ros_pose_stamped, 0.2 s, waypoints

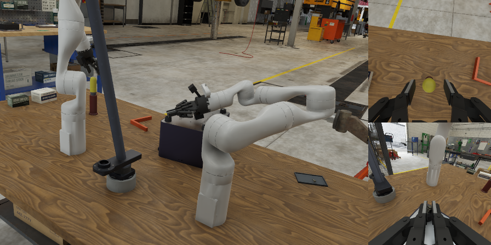R 309 25 193, -65 69 -31, 70 71 11, 8. L 406 618 239, 49 8 -87, 16 -99 0, 57. Camera -730 -706 627, 79 51 -35, 57 -82 10
right_pose: {position: {x: 0.3090, y: 0.0248, z: 0.1933}, orientation: {x: -0.277, y: -0.762, z: -0.264, w: 0.522}}
right_gripper: {position: 0.0082}
left_pose: {position: {x: 0.4060, y: 0.6176, z: 0.2388}, orientation: {x: -0.963, y: -0.077, z: -0.257, w: 0.019}}
left_gripper: {position: 0.0566}

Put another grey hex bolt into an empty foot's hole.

right_pose: {position: {x: 0.3109, y: 0.0244, z: 0.1933}, orientation: {x: -0.277, y: -0.762, z: -0.264, w: 0.522}}
right_gripper: {position: 0.0000}
left_pose: {position: {x: 0.4060, y: 0.6176, z: 0.2389}, orientation: {x: -0.963, y: -0.077, z: -0.257, w: 0.019}}
